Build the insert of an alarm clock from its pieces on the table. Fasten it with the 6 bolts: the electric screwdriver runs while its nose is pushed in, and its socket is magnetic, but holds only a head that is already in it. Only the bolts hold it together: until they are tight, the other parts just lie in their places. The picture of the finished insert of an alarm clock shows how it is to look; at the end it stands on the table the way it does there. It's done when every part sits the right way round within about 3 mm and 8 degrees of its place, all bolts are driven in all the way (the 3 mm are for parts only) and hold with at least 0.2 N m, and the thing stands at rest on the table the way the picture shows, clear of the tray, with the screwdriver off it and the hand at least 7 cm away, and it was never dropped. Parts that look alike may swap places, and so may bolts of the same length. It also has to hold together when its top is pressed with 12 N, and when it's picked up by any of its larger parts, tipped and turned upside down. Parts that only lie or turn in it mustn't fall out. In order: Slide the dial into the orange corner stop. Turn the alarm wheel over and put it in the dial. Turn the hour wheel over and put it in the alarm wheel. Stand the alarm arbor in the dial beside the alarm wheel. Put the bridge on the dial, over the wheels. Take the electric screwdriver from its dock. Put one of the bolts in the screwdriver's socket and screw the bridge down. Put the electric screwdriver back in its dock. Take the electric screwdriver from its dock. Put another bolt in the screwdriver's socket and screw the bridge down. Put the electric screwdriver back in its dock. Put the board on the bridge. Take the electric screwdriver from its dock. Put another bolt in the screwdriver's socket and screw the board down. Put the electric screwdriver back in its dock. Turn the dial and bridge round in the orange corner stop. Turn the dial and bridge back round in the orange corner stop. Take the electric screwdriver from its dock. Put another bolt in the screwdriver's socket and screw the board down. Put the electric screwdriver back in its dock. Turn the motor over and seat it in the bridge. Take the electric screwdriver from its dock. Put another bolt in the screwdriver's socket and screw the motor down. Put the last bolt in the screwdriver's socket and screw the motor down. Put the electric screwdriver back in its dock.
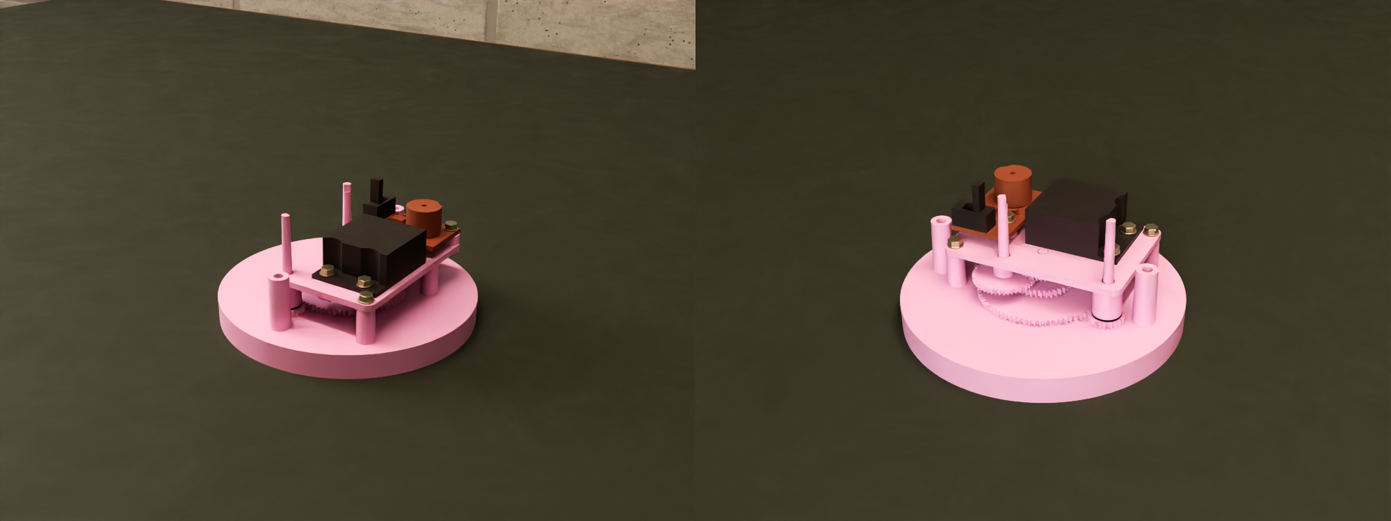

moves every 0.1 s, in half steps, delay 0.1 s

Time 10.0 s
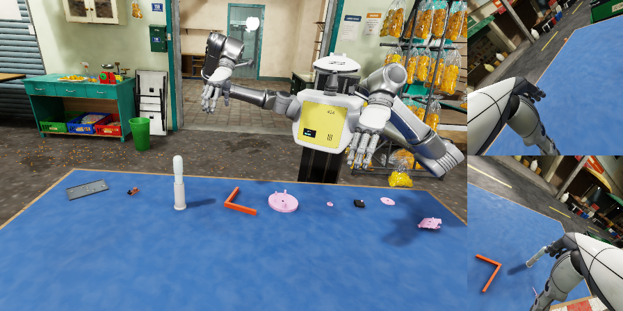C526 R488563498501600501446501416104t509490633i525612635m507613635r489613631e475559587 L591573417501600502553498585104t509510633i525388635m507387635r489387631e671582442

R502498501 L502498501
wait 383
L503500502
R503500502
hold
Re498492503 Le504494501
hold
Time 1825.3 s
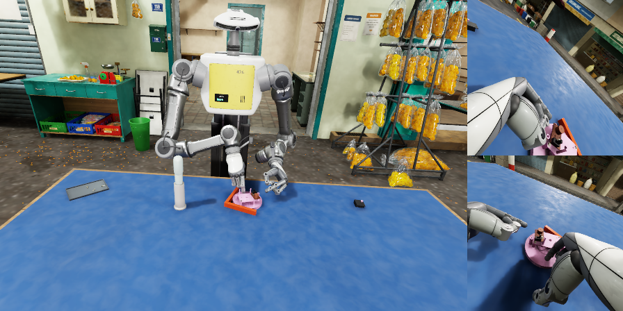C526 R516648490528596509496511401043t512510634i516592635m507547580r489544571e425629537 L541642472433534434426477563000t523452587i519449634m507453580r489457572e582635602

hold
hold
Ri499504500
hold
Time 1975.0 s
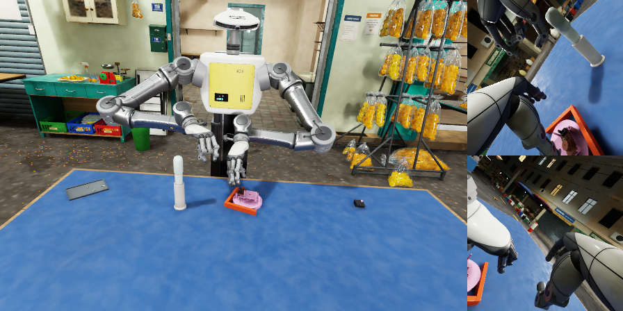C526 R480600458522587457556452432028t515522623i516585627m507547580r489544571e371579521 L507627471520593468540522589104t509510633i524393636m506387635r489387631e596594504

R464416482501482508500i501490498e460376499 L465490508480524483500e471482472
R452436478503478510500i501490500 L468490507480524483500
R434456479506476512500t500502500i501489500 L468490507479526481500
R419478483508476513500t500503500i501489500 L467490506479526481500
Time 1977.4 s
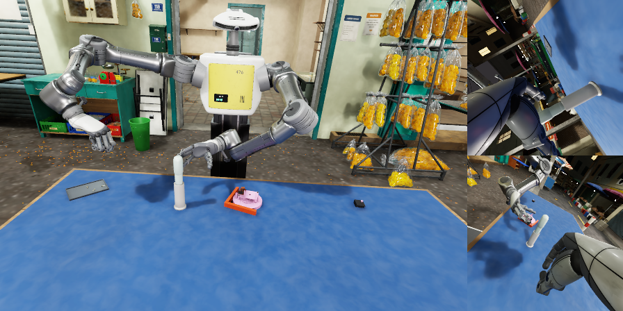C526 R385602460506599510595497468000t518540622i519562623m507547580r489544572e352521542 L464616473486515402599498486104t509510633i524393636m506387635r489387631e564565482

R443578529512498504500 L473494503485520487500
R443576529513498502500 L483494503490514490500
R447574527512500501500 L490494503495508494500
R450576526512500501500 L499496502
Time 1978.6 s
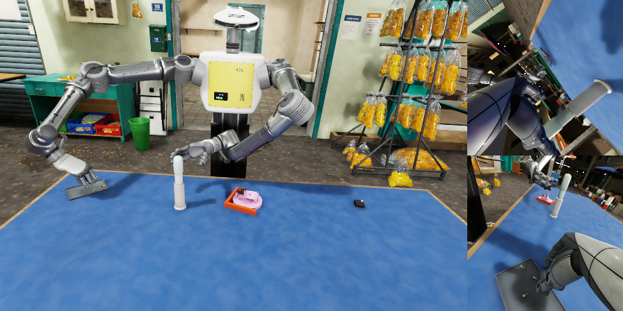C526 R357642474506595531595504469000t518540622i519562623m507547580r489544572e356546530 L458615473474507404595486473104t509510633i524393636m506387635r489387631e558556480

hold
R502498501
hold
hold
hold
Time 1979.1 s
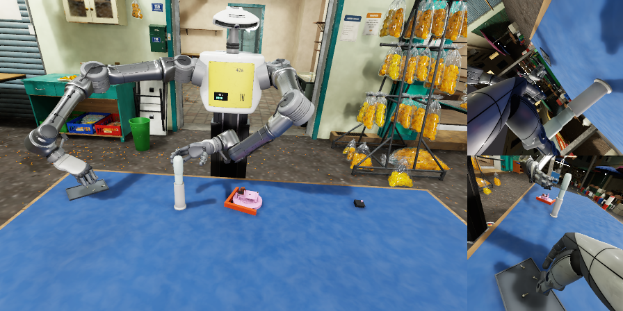C526 R357642474505595531595505469000t518540622i519562623m507547580r489544572e356546530 L458615473474507404595486473104t509510633i524393636m506387635r489387631e558556480

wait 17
L500498500
L499498492
L499500480
L495500465
L490498452e497484498
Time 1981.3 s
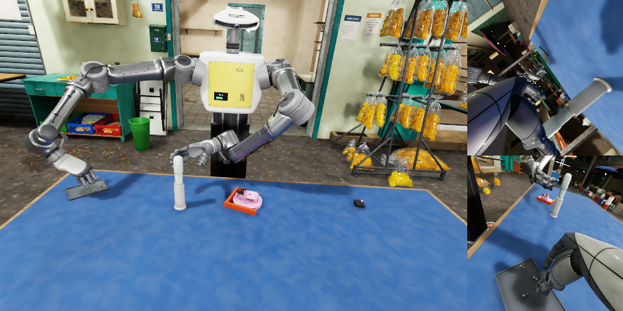C526 R357642474505595531595505469000t518540622i519562623m507547580r489544572e356546530 L458615471474507404595486473104t509510633i524393636m506387635r489387631e558555480

L487498442
L486500439500502500500e494486498
L486502439
L487502442
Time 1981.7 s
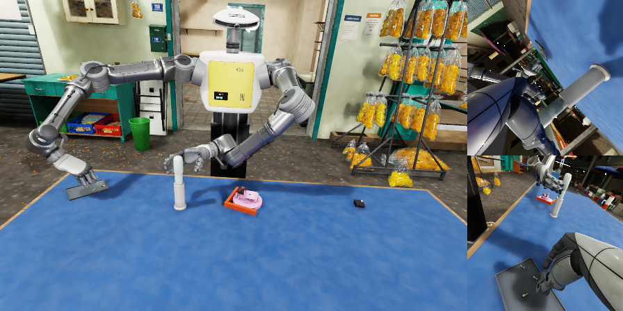C526 R357642474505595531595505469000t518540622i519562623m507547580r489544572e356546530 L455615458474507404595486473104t509510633i524393636m506387635r489387631e558553479

L489502453500500500500e488498499
L491502464
L494500474
L494498481
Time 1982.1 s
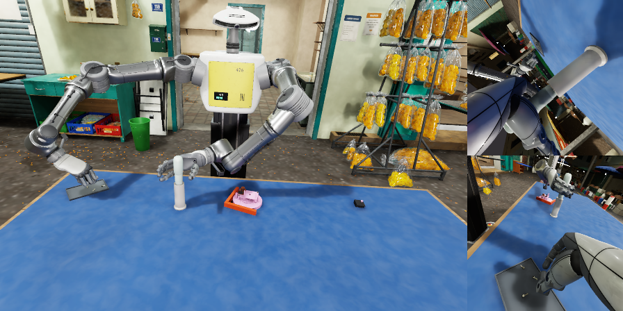C526 R357642474505595531595505469000t518540622i519562623m507547580r489544572e356546530 L452616447474507404595486473104t509510633i524393636m506387635r489387631e556552479

L496498485
L498498489
L499498494
L500498497
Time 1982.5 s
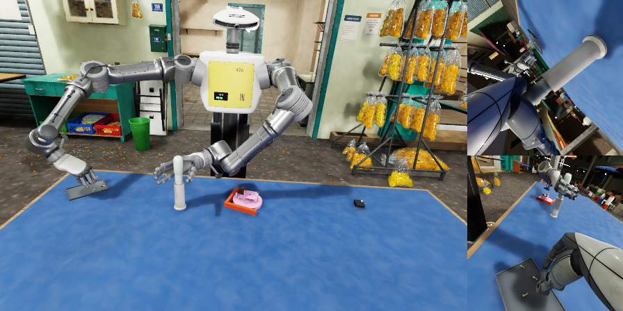C526 R357642474505595531595505469000t518540622i519562623m507547580r489544572e356546530 L450616443474507404595486473104t509510633i524393636m506387635r489387631e556552479

Le491498499
hold
hold
hold
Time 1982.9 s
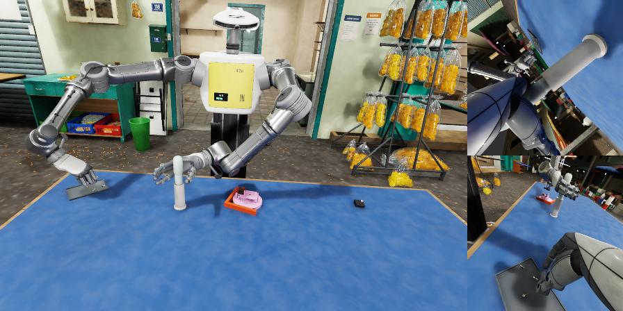C526 R357642474505595531595505469000t518540622i519562623m507547580r489544572e355546531 L450617443473507404595486473104t509510633i524393636m506387635r489387631e555552479

hold
hold
Li499495498m500509500r500503500
Li496495498m499532493r499527500
Li494495498m499556471r499558481
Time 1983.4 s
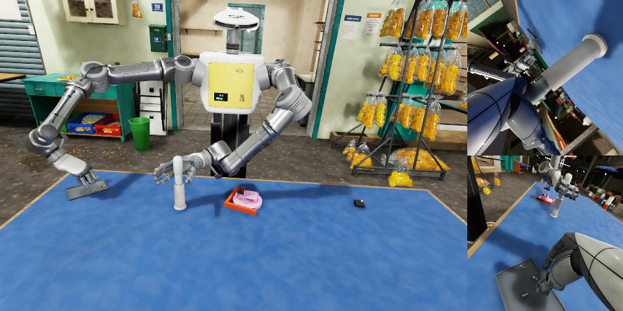C526 R357642474505595531595505469000t518540622i519562623m507547580r489544572e355546531 L450616443474507404595486473101t509510633i524393636m506393635r489389632e555552479

Li494495498m500553455r500563454
Lm501531455r501540447
Lr501513463
Lr501501482
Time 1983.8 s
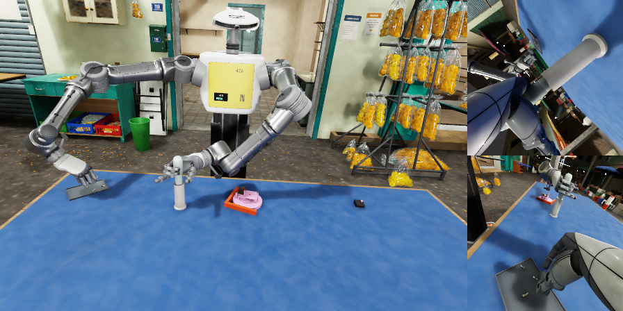C526 R357642474505595531595505469000t518540622i519562623m507547580r489544572e355546531 L450616443474507404595486473074t509510633i517388634m506452587r489457584e555552479

Lm500500495r501499490
Lm500499495r500497491
Lt501494501i500503501m500499496r500498493
Lt501492501i499505501m500499497
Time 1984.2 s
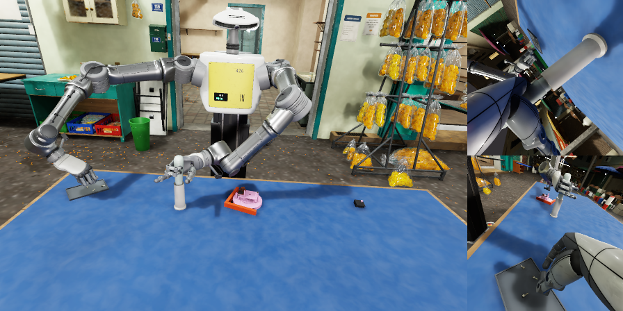C526 R357642474505595531595505469000t518540622i519562623m507547580r489544572e355546531 L450616443473507404595486473073t509510633i517388634m506454583r489459578e555552479

hold
Lt501495500i500505500
Lt501496500i500505500
Lt501496500i500505500
Lt501495500i500505500
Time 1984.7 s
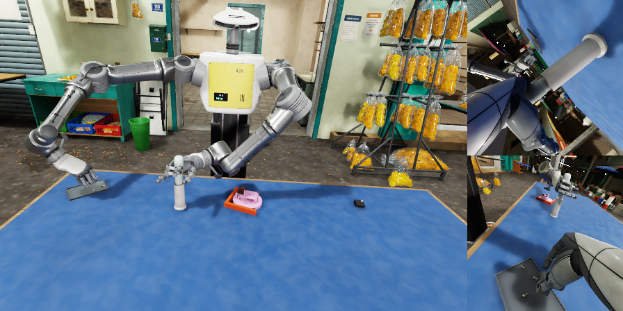C526 R357642474505595531595505469000t518540622i519562623m507547580r489544572e355546531 L450616443473507404595486473058t510499634i516397635m506454583r489459578e555552479

Lt501495500i500505500
Lt501495500i500505500
Lt501495500i500505500
Lt501495500i500505500
Lt501495500i500505500
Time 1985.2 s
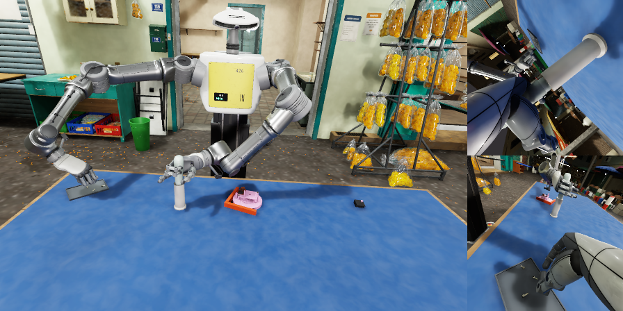C526 R357642474505595531595505469000t518540622i519562623m507547580r489544572e355546531 L450616443473507404595486473048t511493634i516404635m506454583r489459578e555552479

Lt501496500i500505500
Lt501496500i500505500
Lt501496500i500505500
Li500505500
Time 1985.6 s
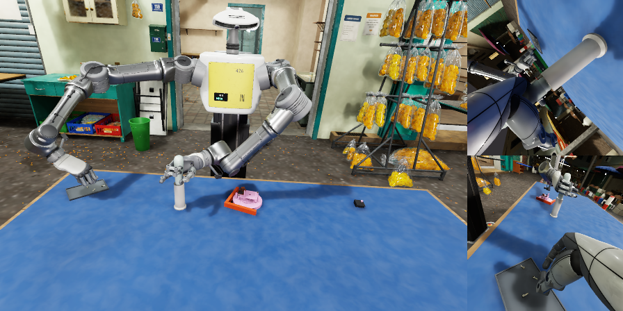C526 R357642474505595531595505469000t518540622i519562623m507547580r489544572e355546531 L450616443473507404595486473039t512488634i516410635m506454583r489459578e555552479

Li500505500
Lt500499500i500505500
Lt500498500i500505500
Li500505500
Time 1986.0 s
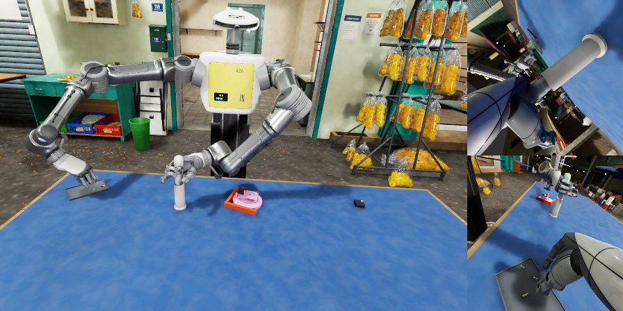C526 R357642474505595531595505469000t518540622i519562623m507547580r489544572e355546531 L450616443473507404595486473033t513485634i516416635m506454583r489459578e555552479

Lt501497500i500505500
Lt501497500i500505500
Lt501496500i500505500
Lt501496500i500505500
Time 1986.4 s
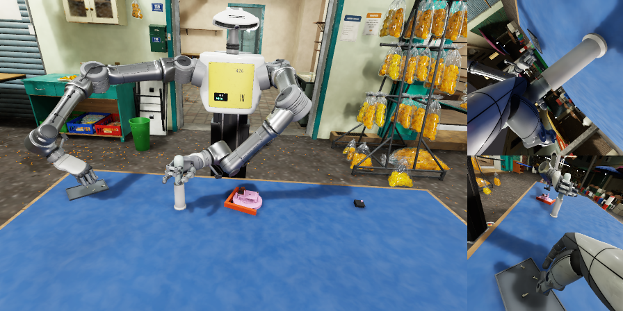C526 R357642474505595531595505469000t518540622i519562623m507547580r489544572e355546531 L450616443473507404595486473028t513482634i517422636m506454583r489459578e555552479

Li500505500
Lt500496501i499500500
Lt500496501
Lt501496500
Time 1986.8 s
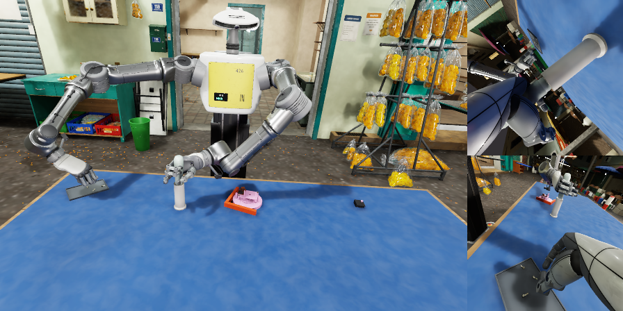C526 R357642474505595531595505469000t518540622i519562623m507547580r489544572e355546531 L450616443473507404595486473021t514478634i517426636m506454583r489459578e555552479

Lt501494500i500499500
Lt501494500
hold
Lt501495500
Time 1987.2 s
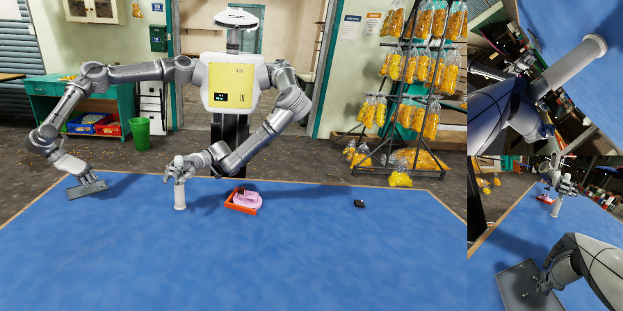C526 R357642474505595531595505469000t518540622i519562623m507547580r489544572e355546531 L450616443473507404595486473016t515471634i516424636m506454583r489459578e555552479

Lt501495500
Lt501495500
Lt501495500
Lt501496500
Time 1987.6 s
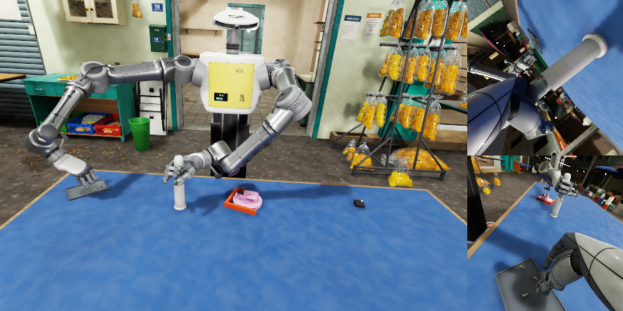C526 R357642474505595531595505469000t518540622i519562623m507547580r489544572e355546531 L450616443473507404595486473010t516465634i516424636m506454583r489459578e555552479

Lt501496500
Lt501496500
Lt501496500
Lt501496500
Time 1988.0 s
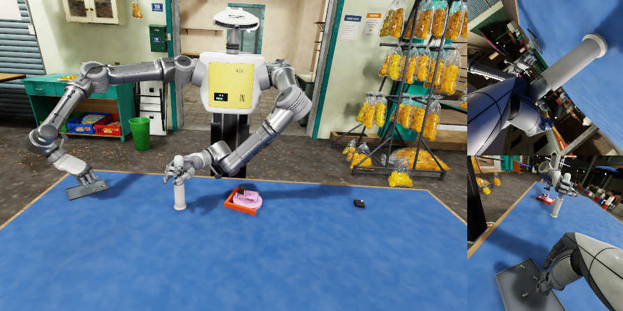C526 R357642474505595531595505469000t518540622i519562623m507547580r489544572e355546531 L450616443473507404595486473005t517460634i516424636m506454583r489459577e555552479

Lt501496500
Lt501496500
Lt500498499i500505499
Lt500496497i501508498m500500496r500498493
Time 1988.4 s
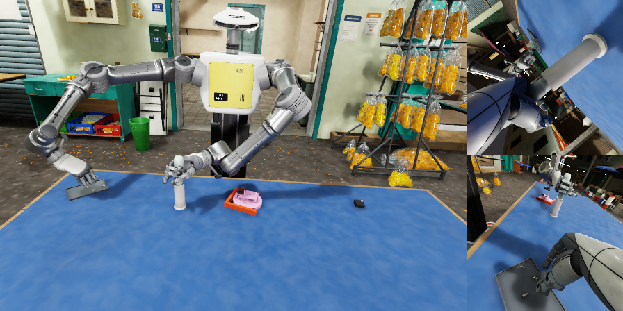C526 R357642474505595531595505469000t518540622i519562623m507547580r489544572e355546531 L450616443473507404595486473000t518455635i516424636m506454583r489459577e555552479

Lt500497498
Lt500497499i500506499m500500496
Lt500498500i500503500m500500496
Lt500499500r500498493
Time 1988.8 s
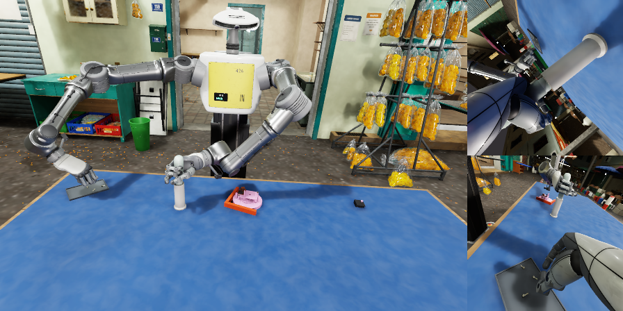C526 R357642474505595531595505469000t518540622i519562623m507547580r489544572e355546531 L450616443473507404595486473000t518452632i517431634m506455582r490460577e555552479

Lt499499500m500500496
Li500502500m500500496
Lt500499500m500500496
Lm500500495r500498493
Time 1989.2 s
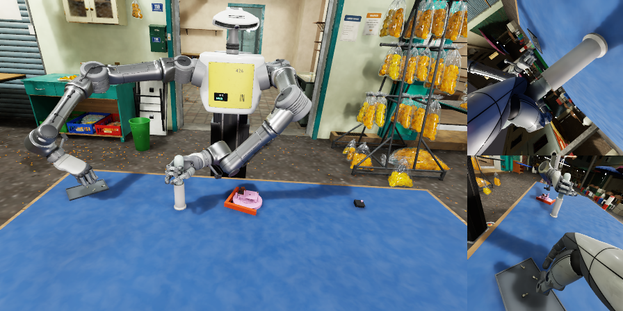C526 R357642474505595531595505469000t518540622i519562623m507547580r489544572e355546531 L450616443474507404595486473000t519450632i517433634m507456581r490460576e555552479

Lt500498499i500502499
Lt500498499
Lt500499500m500500495
Lt499499500r500497493
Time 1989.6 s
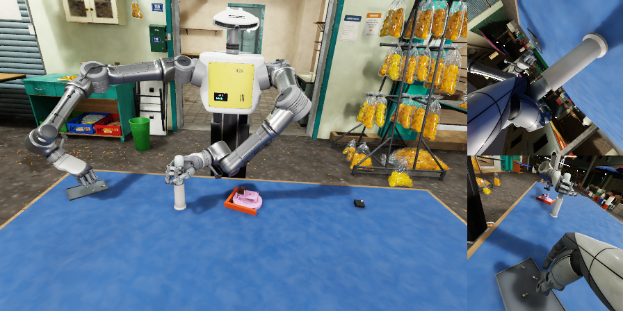C526 R357642474505595531595505469000t518540622i519562623m507547580r489544572e355546531 L450616443474507404595486473000t519449632i517434634m507457580r490461575e555552479

Lt499499500
Lt500499500r500497493
Lt499500500
Lt499500500r500497493
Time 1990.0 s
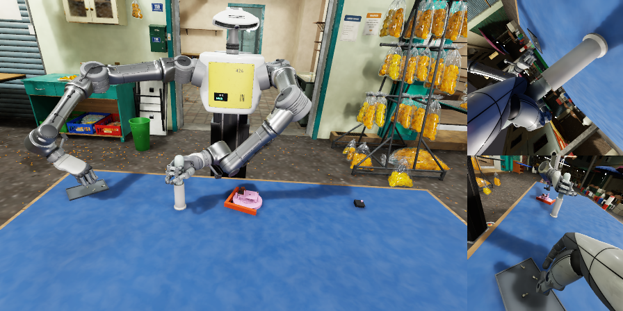C526 R357642474505595531595505469000t518540622i519562623m507547580r489544572e355546531 L450616443474507404595486473000t519449632i517434634m507457580r490461575e555552479

hold
hold
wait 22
R502500504502498501500 L502494501
R504504505 L502490501
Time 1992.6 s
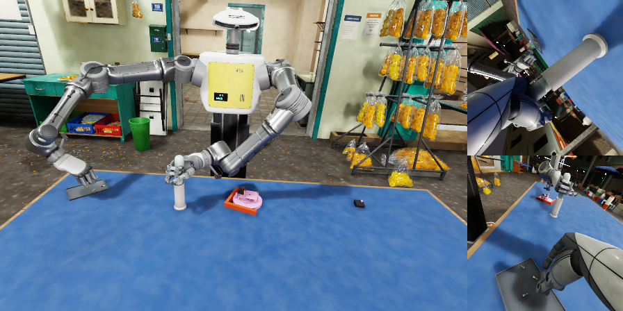C526 R357642474505595531595505469000t518540622i519562623m507547580r489544572e355546531 L450616443474507404595486473000t519449632i517434634m507457580r490462575e555552479

L502482504m500500495r499497493
R502498504 L504472505
L502458504500500500500
L500448503m500499496r500497493e502460497
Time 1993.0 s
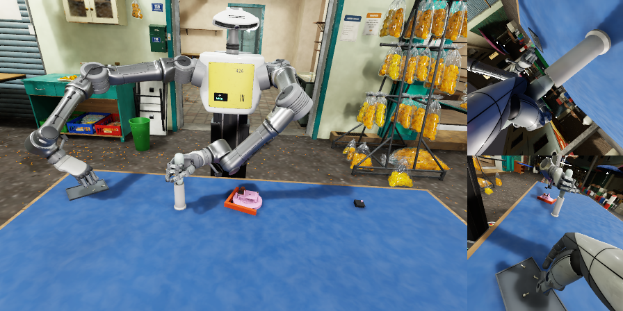C526 R357643474505595532595505470000t518540622i519562623m507547580r489544572e356547530 L450613443474506404595486473000t519449632i517434634m507458578r490462574e556550479

L502436501
L503430502e507446497
L503426502
L506420499e512438501
